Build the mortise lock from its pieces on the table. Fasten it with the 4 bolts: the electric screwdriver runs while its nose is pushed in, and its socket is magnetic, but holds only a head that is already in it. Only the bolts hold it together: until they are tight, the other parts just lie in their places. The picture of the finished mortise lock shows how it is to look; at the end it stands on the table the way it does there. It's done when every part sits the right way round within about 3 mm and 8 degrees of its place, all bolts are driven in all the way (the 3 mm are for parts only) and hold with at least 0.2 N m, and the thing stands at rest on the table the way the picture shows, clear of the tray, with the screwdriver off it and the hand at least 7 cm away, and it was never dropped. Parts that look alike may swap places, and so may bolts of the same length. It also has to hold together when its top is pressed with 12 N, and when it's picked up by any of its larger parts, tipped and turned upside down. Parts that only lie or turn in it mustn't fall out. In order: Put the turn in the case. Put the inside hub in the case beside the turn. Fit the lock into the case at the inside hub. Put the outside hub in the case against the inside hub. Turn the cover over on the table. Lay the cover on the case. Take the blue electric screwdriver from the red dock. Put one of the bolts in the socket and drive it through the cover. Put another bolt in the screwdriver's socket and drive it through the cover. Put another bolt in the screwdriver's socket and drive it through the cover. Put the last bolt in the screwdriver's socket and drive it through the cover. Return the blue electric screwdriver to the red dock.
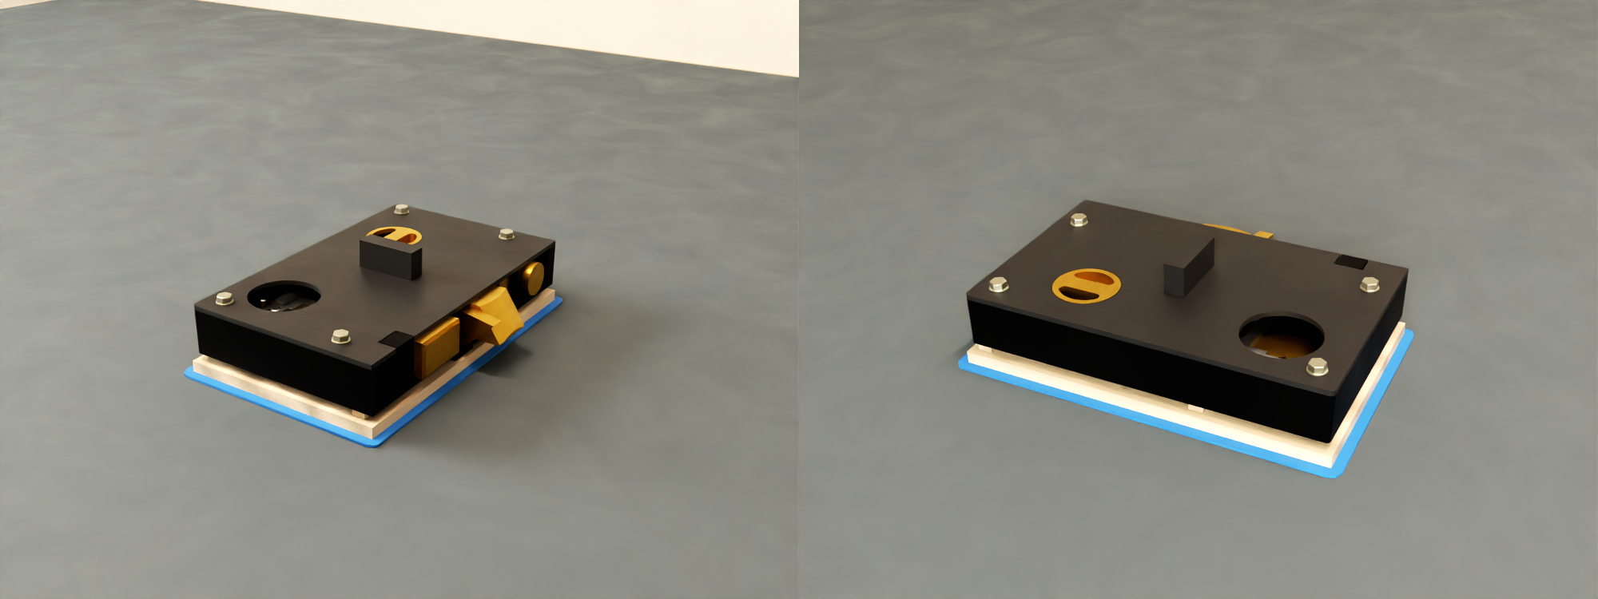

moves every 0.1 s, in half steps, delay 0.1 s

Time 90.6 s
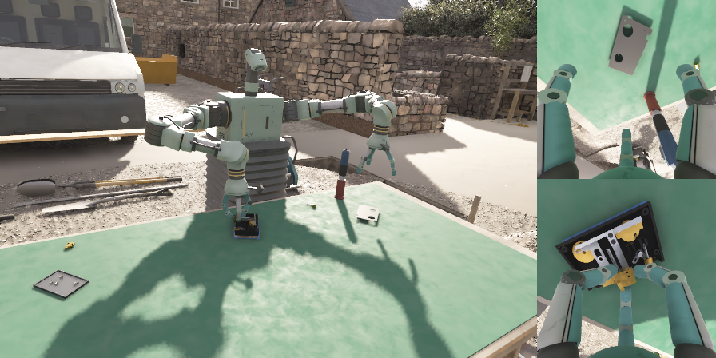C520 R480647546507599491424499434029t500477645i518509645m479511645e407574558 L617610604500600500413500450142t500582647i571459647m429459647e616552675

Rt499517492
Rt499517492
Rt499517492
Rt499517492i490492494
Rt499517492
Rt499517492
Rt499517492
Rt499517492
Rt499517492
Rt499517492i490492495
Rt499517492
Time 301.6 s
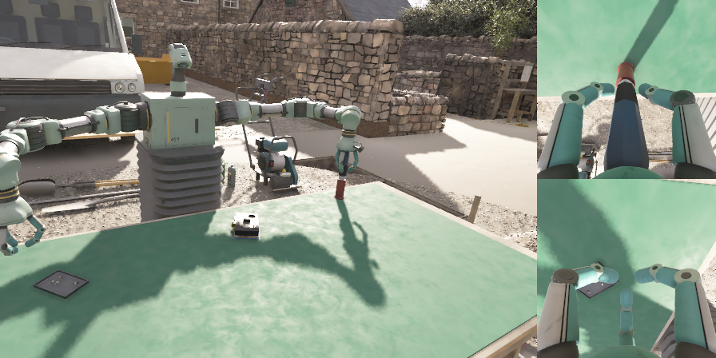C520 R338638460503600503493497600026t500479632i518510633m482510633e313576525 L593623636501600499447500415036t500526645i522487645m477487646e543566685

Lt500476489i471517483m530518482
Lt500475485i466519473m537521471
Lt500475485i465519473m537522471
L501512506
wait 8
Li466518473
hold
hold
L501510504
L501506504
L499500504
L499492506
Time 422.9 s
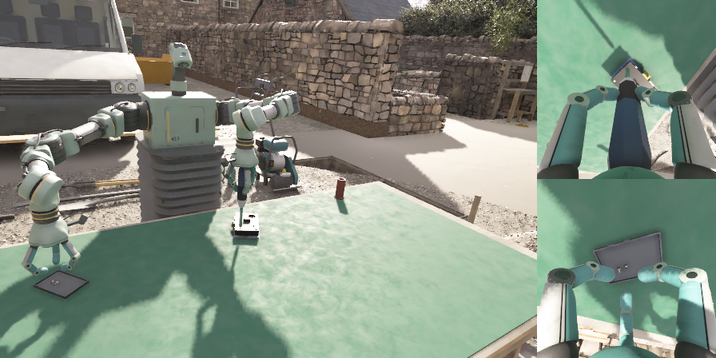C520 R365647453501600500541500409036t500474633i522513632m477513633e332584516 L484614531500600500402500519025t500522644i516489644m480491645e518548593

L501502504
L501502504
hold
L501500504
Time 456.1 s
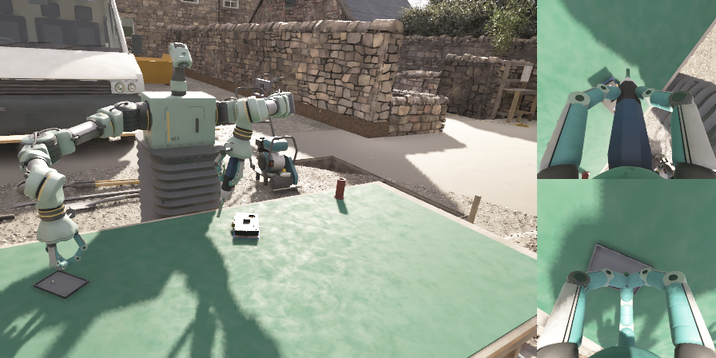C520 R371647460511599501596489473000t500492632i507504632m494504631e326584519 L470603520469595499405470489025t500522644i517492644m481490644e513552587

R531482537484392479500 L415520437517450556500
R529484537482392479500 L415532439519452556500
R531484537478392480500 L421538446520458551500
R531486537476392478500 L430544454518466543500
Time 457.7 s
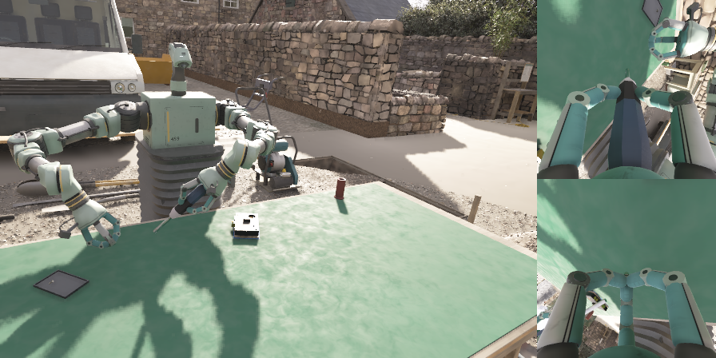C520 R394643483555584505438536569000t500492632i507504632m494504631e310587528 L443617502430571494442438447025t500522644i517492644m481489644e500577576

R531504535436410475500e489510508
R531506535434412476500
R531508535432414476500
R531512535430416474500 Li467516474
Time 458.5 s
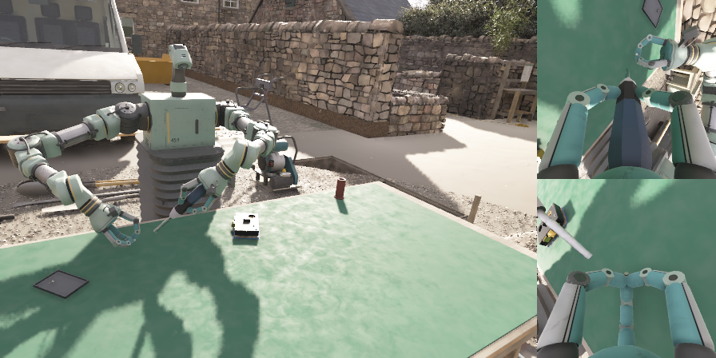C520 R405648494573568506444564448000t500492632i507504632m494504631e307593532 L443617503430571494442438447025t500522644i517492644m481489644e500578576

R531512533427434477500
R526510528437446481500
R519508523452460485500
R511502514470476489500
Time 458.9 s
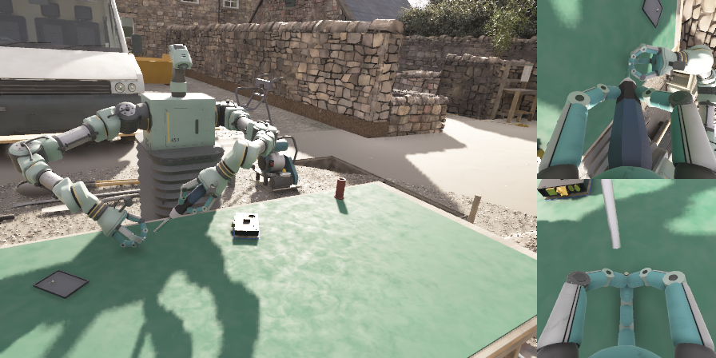C520 R410650499579561507476541412000t500492632i507504632m494504631e306597534 L443617503430571494442438447025t500522644i517492644m481489644e500578576

hold
R503496504 Lm533521472
R502496502498500500500
hold
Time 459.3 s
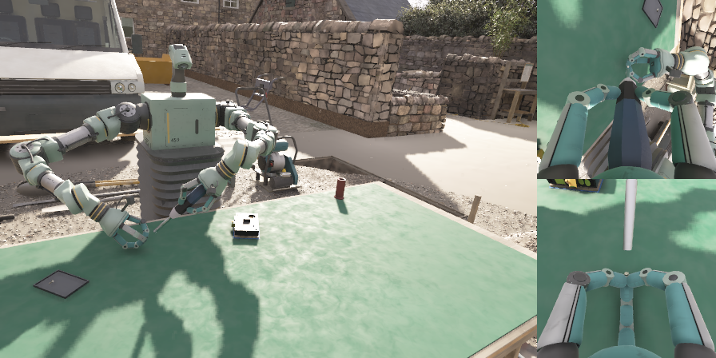C520 R411650500580560507481536409000t500492632i507504632m494504631e306598534 L443617503430571494442438447025t500522644i517492644m481490644e500578576

hold
hold
hold
hold
hold
hold
Lm534520472
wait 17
Lt499476487
Lt499476487
Lt499476487
Lt499476487
Lt499476487
L496498503t499476487
L490502502498500500500t499476487
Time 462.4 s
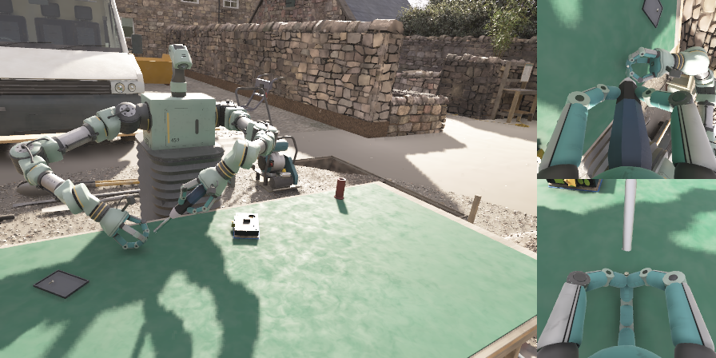C520 R411650499580560506481535408000t500492632i507504632m494504631e306598534 L443617502430571494442438447025t500522644i517492644m481490644e500578576

L484508501t499476487
L480510502t499476487
L482508503t499476487
L487506505t499476487
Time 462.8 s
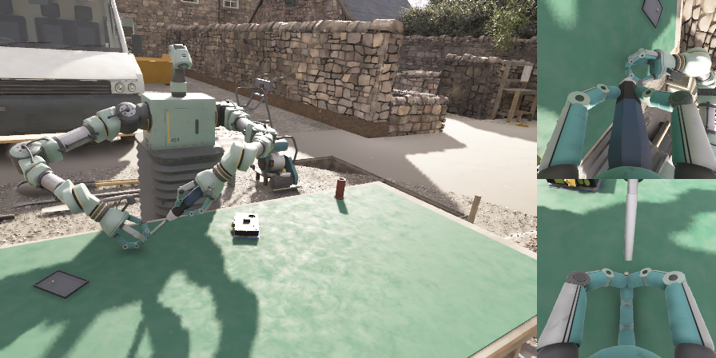C520 R411650499580560506481535408000t500492632i507504632m494504631e306598534 L440619502430571493442438448025t500522644i517492644m481490644e498579575

L493502505t499476487
R501496504 L495502505t499476487
L497500505t499476487
L496500503t499476487
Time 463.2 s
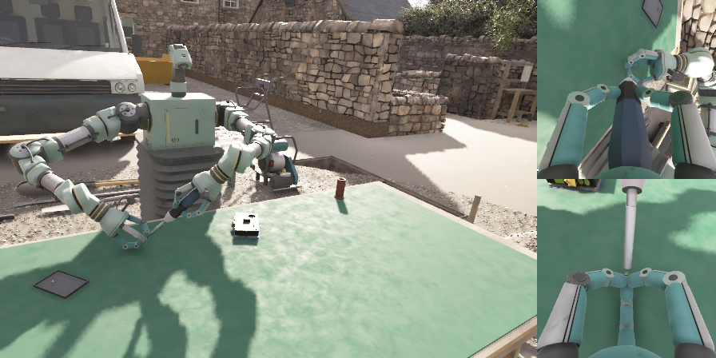C520 R411650499580560506481535408000t500492632i507504632m494504631e306598534 L439620502430571493442438448025t500522644i517492644m481490644e498580575

L496500503t499476487
L496500503t499476487
L497500505t499476487
L497500505t499476487
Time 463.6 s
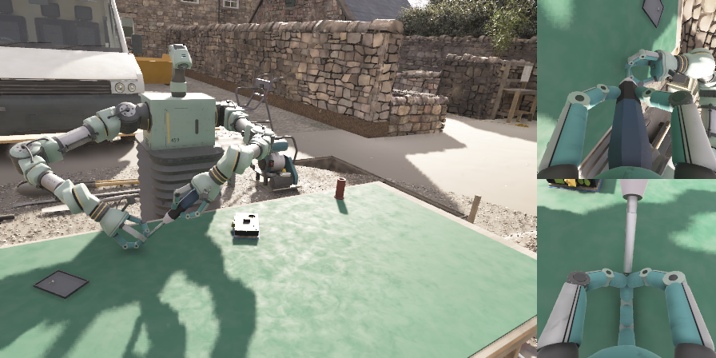C520 R411650499580560506481535408000t500492632i507504632m494504631e306598534 L438621502430571493442438448025t500522644i517492644m481490644e497581575

L495500505t499476487
L495502505t499476487
L493502503t499476487
Ri496497497 L491504504t499476487
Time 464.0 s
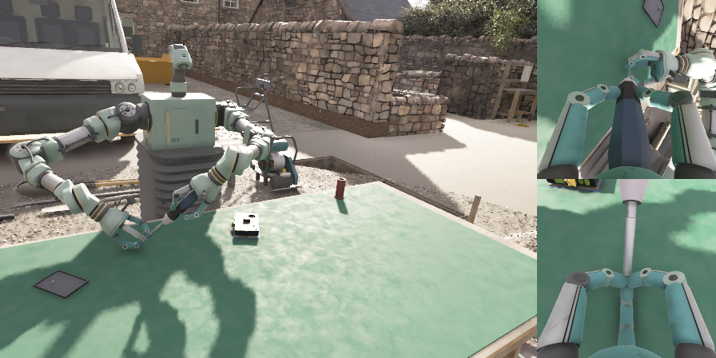C520 R410650499580560506481535408000t500493632i507505632m494504631e306598534 L437622502430571493442438448025t500522644i517492644m481490644e497581574

L489506504t499476487
L489506504t499477487
R503494504m504498498 L487506505t499477487
L487506505t499477487
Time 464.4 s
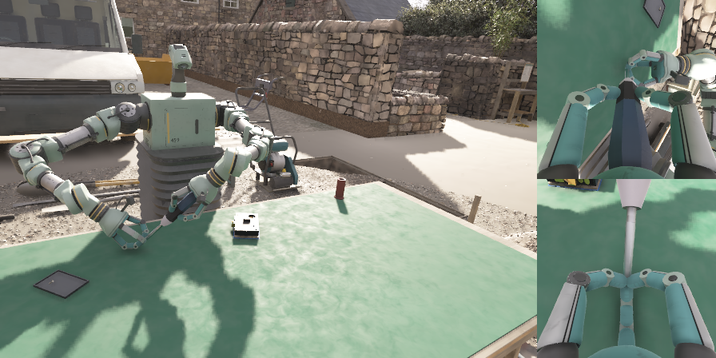C520 R410650499580560506480535408000t500493632i506505632m494504631e306598534 L436623501430571493442438448025t500522644i517492644m481489644e496582574

L487506505t499477487
Lt499477487i468517474
L491504504t499477487
Lt499477487
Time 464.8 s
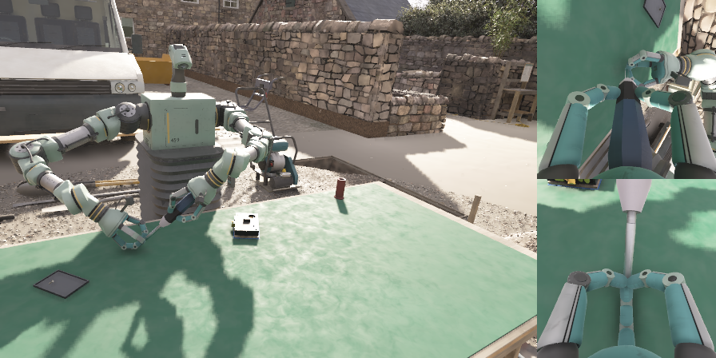C520 R410651499580560506480535408000t500493632i505505632m493504631e306598534 L435624501430571493442438448025t500522644i517492643m481489644e495582574

L493502505t499477487
Rm505498498 Lt499477487
Lt499477487
Lt499477487
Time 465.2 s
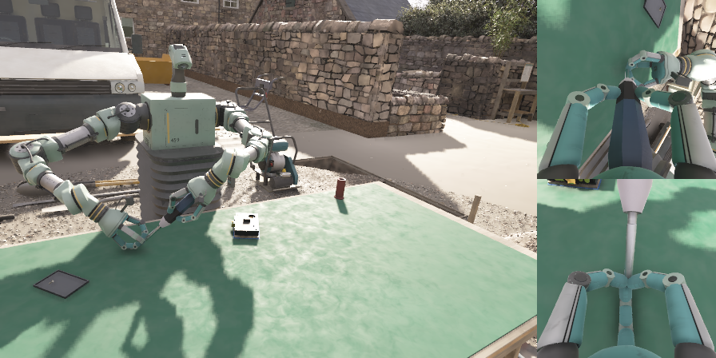C520 R410651499580560506480535409000t500493632i505506632m493503631e306598534 L435624501430571493442438448025t500522644i517492643m481489644e495582574

Lt499477487
L497498507t499477487i467516474
L501494506t499477487
L505490507t499477487
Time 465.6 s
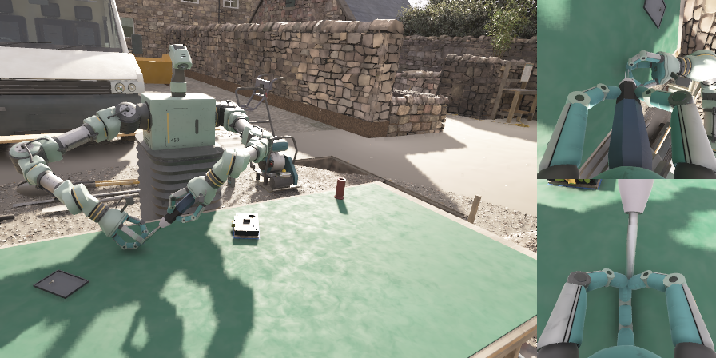C520 R410651500580560506480535409000t500493632i505507632m493502631e306598534 L435624501430571493442438448025t500522644i517492643m481489644e496582574

L507484507t499477487
L510482508t499477487
L511482506t499477487
Ri497496498 L513482506t499477487
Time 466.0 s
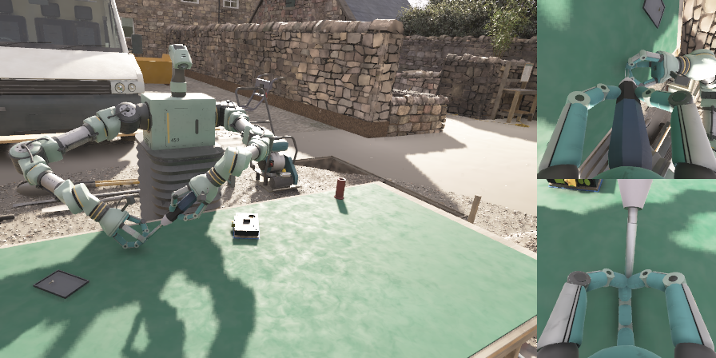C520 R411650499580560506481535408000t500493632i506505632m494502632e306598534 L437622502430571493442438448025t500522644i517492644m481489644e497581574

L515482505t499477487
L522476506t499477487
L528468507t499477487i467515474
R501498504t500503498i496496497m505499497 L528468507t499477487
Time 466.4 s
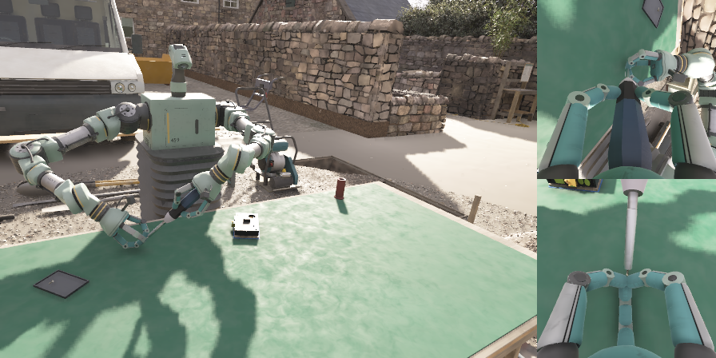C520 R411650499580560506481535408000t500493632i506504632m494502632e306598534 L440619502430571493442438448025t500522644i517492644m481489644e498579575

Rt500504497i495496496m506499496 L526470507t499477487
R501496504i494496496m507498496 L491506504t499477487
Rt500505497i494496495 Lt499477487m533521471
R500496502 Lt499477487
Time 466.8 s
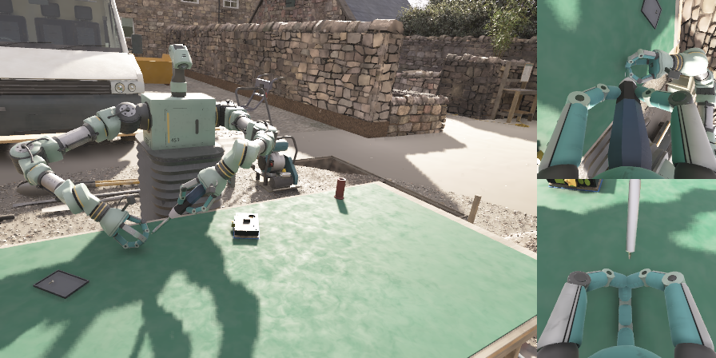C520 R411650500580560506481535408000t500493632i506504632m493501632e306598534 L440619502430571493442438448025t500522644i517492644m481489644e498579575

Lt499477487
Rm508498495 Lt499477487
L503492506t499477487
L512484508t499477487
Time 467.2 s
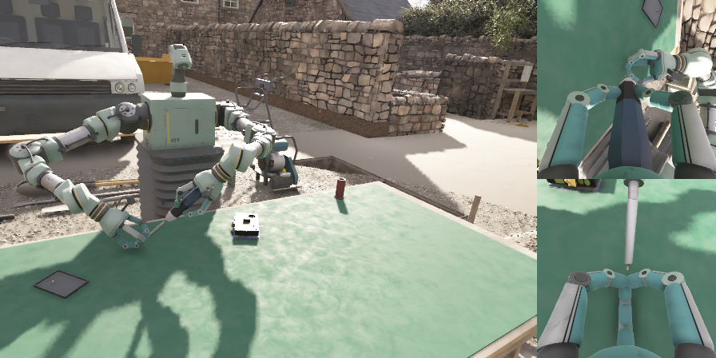C520 R411650500580560506481535408000t500494632i506504632m493501632e306598534 L440619502430571493442438448025t500522644i517492643m481490644e498579575

L524472508t499477487
L526470507t499477487
Lt499477487
Lt499477487
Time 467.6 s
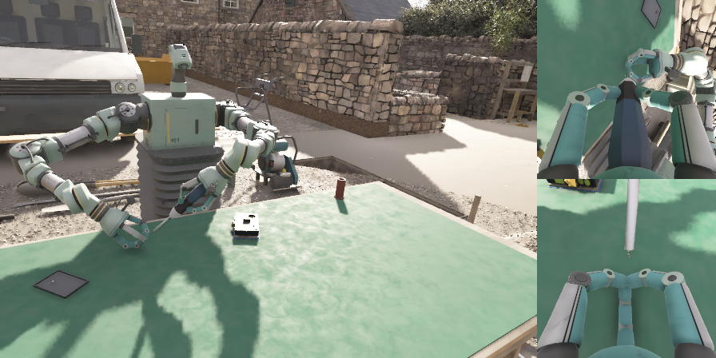C520 R411650500580560506481535408000t500494632i506504632m493501632e306598534 L444616502430571493442438448025t500522644i517492643m481490644e500577576

Lt499477487
Lt499477487m534521471
Lt499477487
Lt499477487
Lt499477487
Lt499477487
Lt499477487
Lt499477487
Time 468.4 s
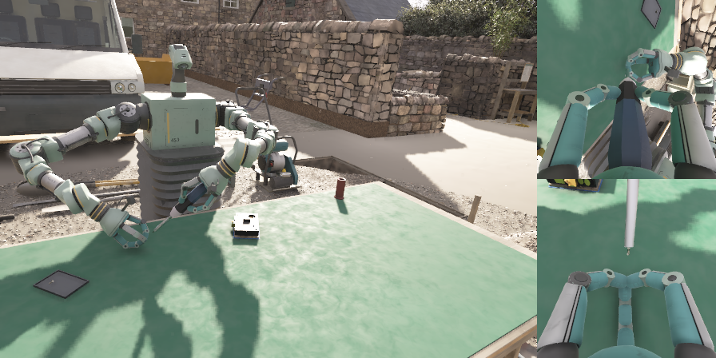C520 R411650500580560506481535408000t500494632i506504632m493501632e306598534 L444616502430571493442438448025t500522644i517492643m481490644e500577576

Lt499477487
Lt499477487
Lt499477487
Lt499477487
Lt499477487
Lt499477487
Lt499477488
Lt499477488
Lt499477488
Lt499477487
Lt499477487
hold
Li468515475
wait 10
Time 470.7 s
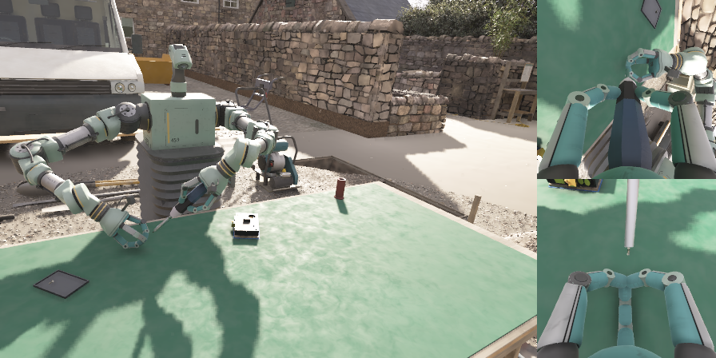C520 R411650500580560506481535408000t500494632i506504632m493501632e306598534 L444616502430571493442438448025t500522644i517492644m481490644e500577576

hold
R500496502502502502500t500504497i494496496m507498496 L503494506
R498494500509508502500t500501499i497498498m504500498 L505488507t499477488
R493490495522518506500t500495500i504501500m497504500 L514480510498502500500t499477488
R484486489539532511500t500491501i508504501m493506501 L523470516493506497500
R476482482556546516500t500494501i506503501m495505501 L536460528486516490500
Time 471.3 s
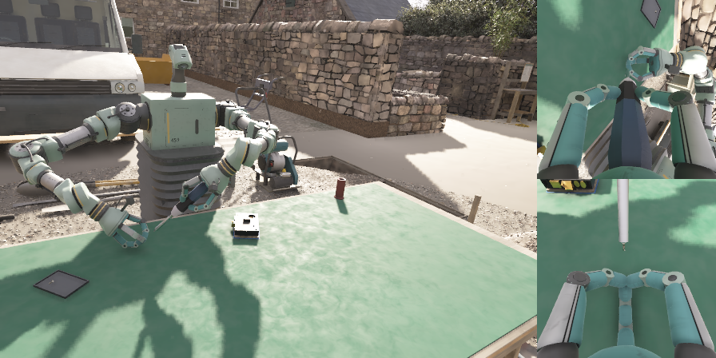C520 R409649498578562506472544415004t500489632i508505632m491504632e306597534 L445614503430571493441437449025t500522644i517492644m481490644e501576577

R471480475569560522500t500492500i508505501m492505501 L543450547474530482500
R468478471576568524500t500495500i505503500m495503500 L551444566463546474500
R468476469578574526500t500492500i507504500m493504500 L552442584453562468500
R466476470578578524500t500496500i504502500m496503500 L554448594450572463500i468514475
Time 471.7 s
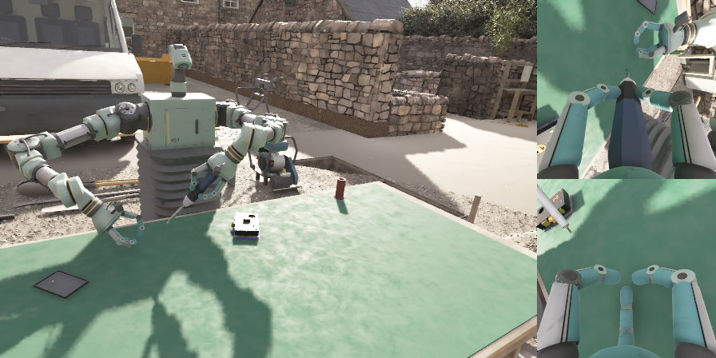C520 R404646493571570506439566457022t500481633i516510632m484509632e306592532 L454606512439579494424439478025t500522644i517492644m481490644e511567583

R466476472576582524500t500493500i506503500m494504500 L553458598452578460500t499477487
R466478470572584525500 L553470598456582459500t499477487
R468480471570586526500 L553482598460586461500t499477487
R468484469568586524500i502501500 L553488598466590462500t499477487
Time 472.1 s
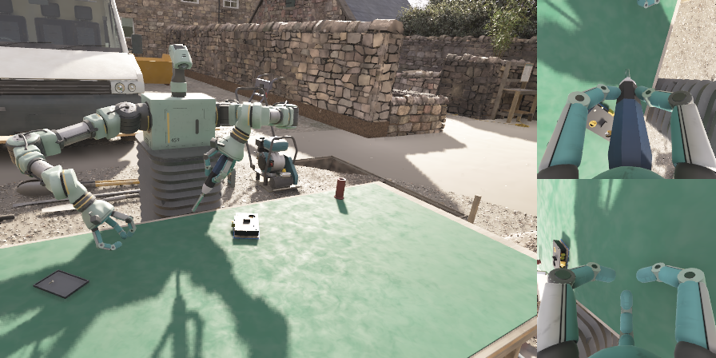C520 R398643487563578505424561522035t500474633i522512632m478513632e307589531 L463601529457590495414461532025t500522644i517492643m481490644e521557594

R468486471566590524500 L553492598470592461500t499477487
R466490472561590523500 L553494598477592462500t499477487
R466492472559592523500 L553494598481594463500t499477487
R466494472557594524500 L553498596487592464500t499477487
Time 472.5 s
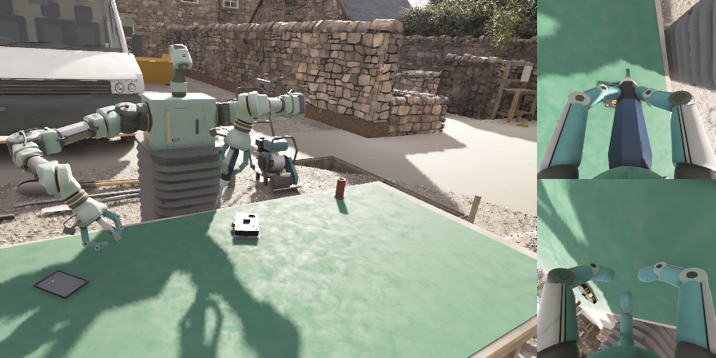C520 R391642482554584505445531578036t500474633i523513632m478513632e309587529 L473600546477597498440488579025t500522644i516492643m481490644e527548604

R468492469555596524500 L550498590489588465500t499477487m535521470
R466492472551598523500 L543504577494576471500t499477487
R466494472547600524500 L531508559498558478500t499476487
R466494472545600522500e521486484 L522514539501538486500t499476487
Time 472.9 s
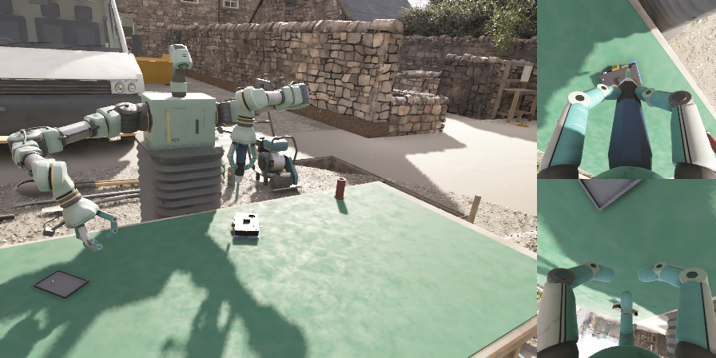C520 R385641476544590504497497600036t500474633i523513633m478513632e312585527 L481602560495600500482499598025t500522644i516492643m481490644e530542613

R468494469543602522500 L512516520502520491500t499476487
R467492467541604523500 L506514509t499477487
R468496469537604524500 L501512504t499477487
R468498469535606522500 L499508504t499477487m535520470
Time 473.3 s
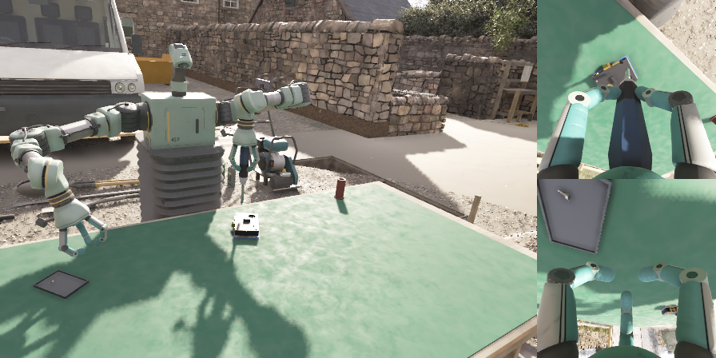C520 R379641470534594503557477579036t500474633i523513633m478513632e316583524 L482605562499600501491499600025t500522644i516492643m481490644e531542613

R466500472530606521500 L499506504t499476487
R468502471526608521500 L499506504t499477487
R468506471524608522500 L501504504t499477487
R468508471520608521500 L501502504t499477487
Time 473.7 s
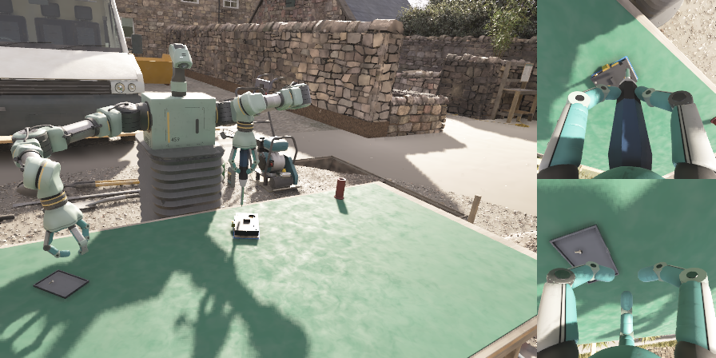C520 R373642465523597502594478524036t500474633i523513633m478513632e319583522 L482607562499600501490499600025t500522644i516492643m481490644e531543613

R466510472518610521500 Lt499477487
R466510472514610520500 L500498502t499477487
R466510472512610520500 Lt499477487
R468510471508608519500 Lt499477487
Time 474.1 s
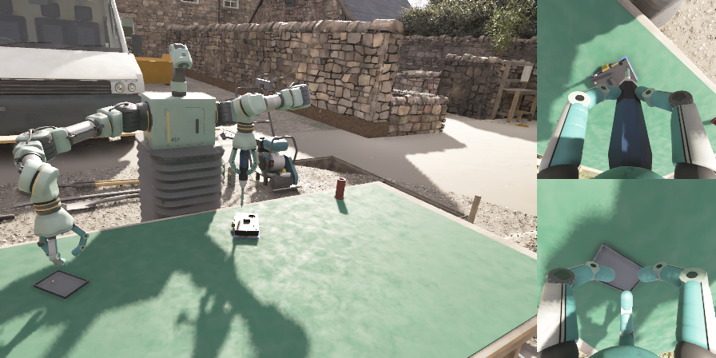C520 R367645459512599501590490458036t500474633i523513633m478513632e324583520 L482607562499600501490499600025t500522644i516492643m481490644e531543613

R471510473505600517500 Lt499477487
R476506478503584516500 Lt499477487i469514476
R481504485500560512500 Lt499477487
R489500494500538508500 Lt499477487
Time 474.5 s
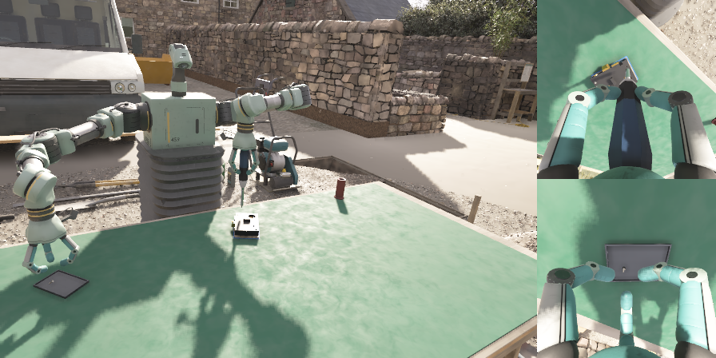C520 R362647454502600500557499418036t500474633i523513633m478513632e329584518 L482607562499600501490499600025t500522644i517492643m481490644e531543613

R494498499 Lt499477487
Lt499477487
Lt499477487
R500496502500500500500 Lt499477487
Lt499477487
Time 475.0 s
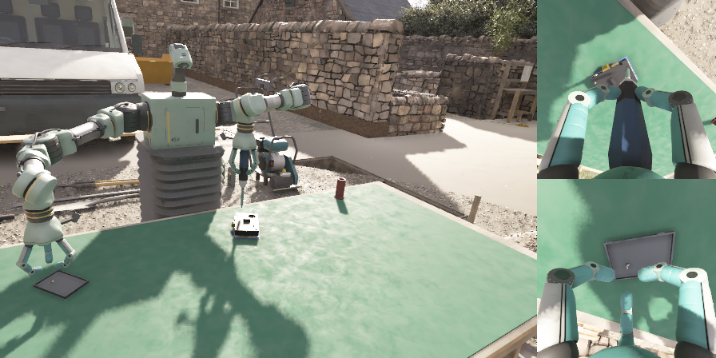C520 R361647454500600500550500414036t500474633i523513633m478513632e329584517 L482607562499600501490499600025t500522644i517492643m481490644e531543613

Lt499477487
Lt499477487
Lt499477487
R501496504 Lt499477487
Lt499477487
Lt499477487
Lt499477487
Lt499477487
Lt499477487
Lt499477487
Lt499477487
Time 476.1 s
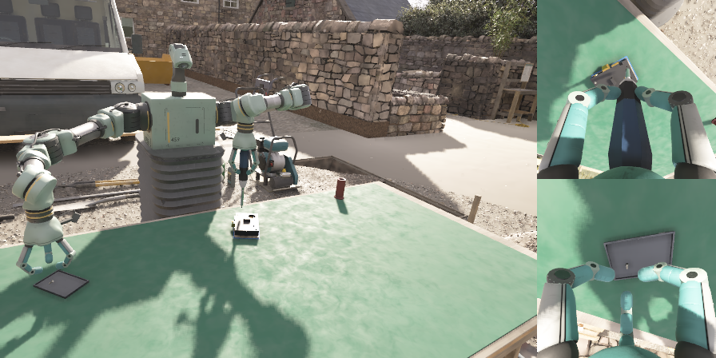C520 R361647454500600500550500414036t500474633i523513633m478513632e329584517 L482607562499600501490499600025t500522644i517492643m481490644e531543613

Lt499477487
Lt499477487
Lt499477487
Lt499477487
Lt499477487m535521469
Lt499477487
Lt499477487
Lt499477487
Lt499477487
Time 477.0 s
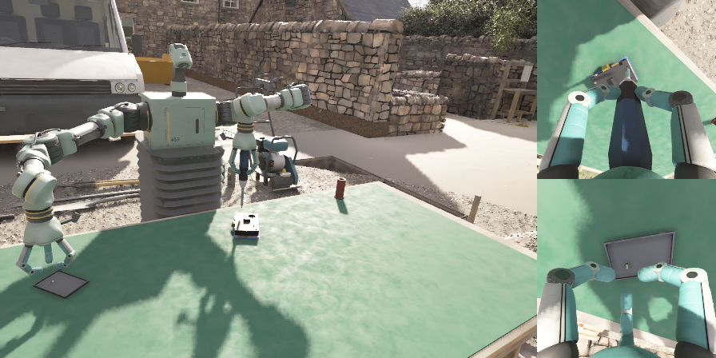C520 R361647454500600500550500414036t500474633i523513633m478513632e329584517 L482607562499600501490499600025t500522644i517492643m481490644e531543613

L501496504t499477487
L501500504t499477487
L500506502t499477487
L498510502t499477487
L498512500t499477487
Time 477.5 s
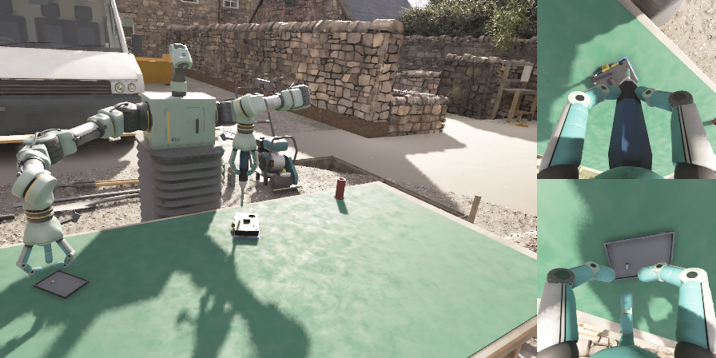C520 R361647454500600500550500414036t500474633i523513633m478513632e329584517 L482609562499600501490499600025t500522644i517492643m481490644e531544612

L498512502t499477487
L498510502t499477487
L498510502t499477487
L500508502498500500500t499477487i469513477m536521469
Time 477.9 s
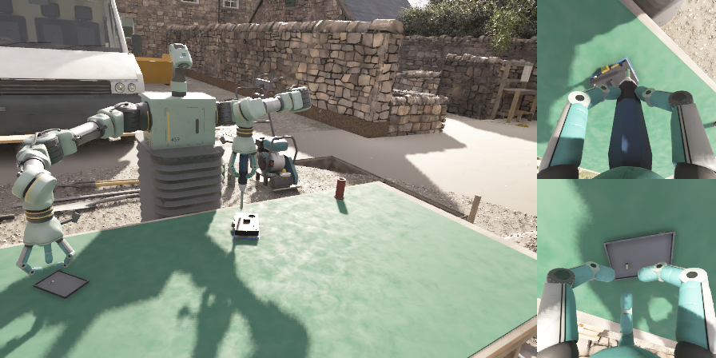C520 R361647454500600500550500414036t500474633i523513633m478513632e329584517 L482611562499600501490499600025t500522644i517492643m481490644e531546611

L500508502t499477487
L501508504t499477487
L501506504t499477487
L501504504t499477487
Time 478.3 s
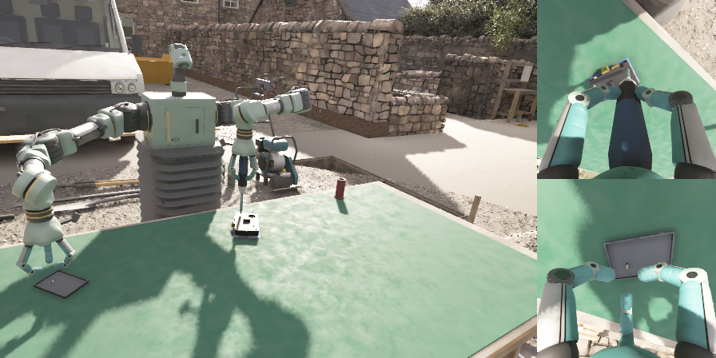C520 R361647454500600500550500414036t500474633i523513633m478513632e329584517 L482614562499600501490499600025t500522644i517492643m481490644e532547611

L500502502t499477487
L500502502t499477487
L500504502t499477487
L503506504t499477487
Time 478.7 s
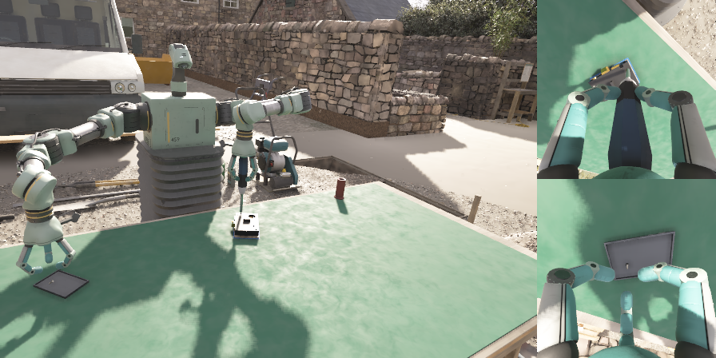C520 R361647454500600500550500414036t500474633i523513633m478513632e329584517 L482614562499600501490499600025t500522644i517492643m481490644e532547611

Lt499477487
L501504504t499477487
Lt499477487
Lt499477487
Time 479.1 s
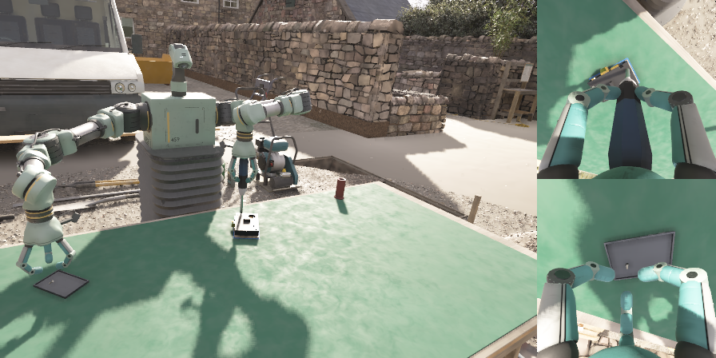C520 R361647454500600500550500414036t500474633i523513633m478513632e330584517 L482615562499600501490499600025t500522644i517492643m481490644e532548611

R501496504 Lt499477487
Lt499477487
Lt499477487
Lt499477487
Lt499477487
Lt499477487
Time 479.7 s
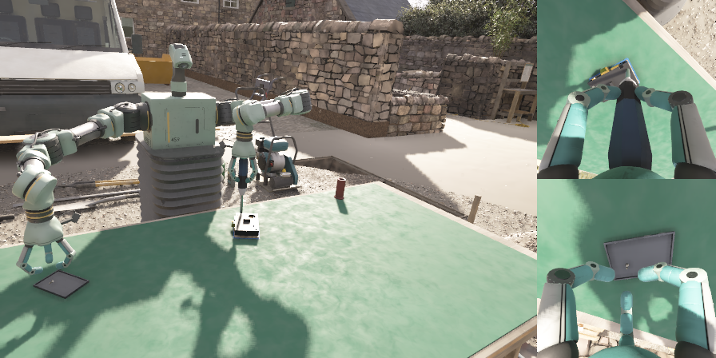C520 R361647454500600500550500414036t500474633i523513633m478513632e329584517 L482615562499600501490499600025t500522644i517492643m481490644e532548611

Lt499477487
Lt499477487
Lt499477487
Lt499477487
Lt499477487
Lt499477487
L500498502t499477487
L500504502t499477487
L501510504t499477487
L501516504t499477487
L501520506t499477487
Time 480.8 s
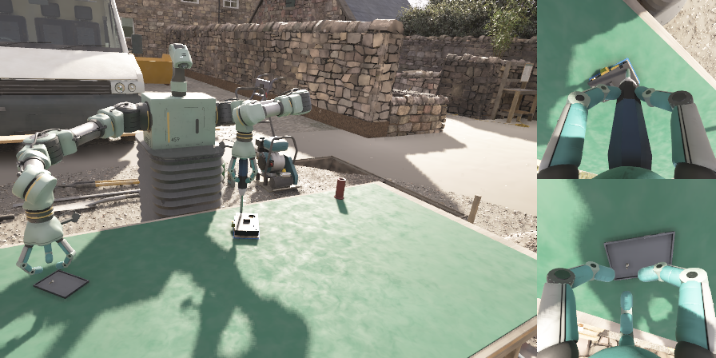C520 R361647454500600500550500414036t500474633i523513633m478513632e330584517 L482616562499600501490499600025t500522644i517492643m481490644e532549611

L499526506t499477487
L499530506498500500500t499477488m535520471
L501532506t500475486i469516476m534518475
L503534504m534518475
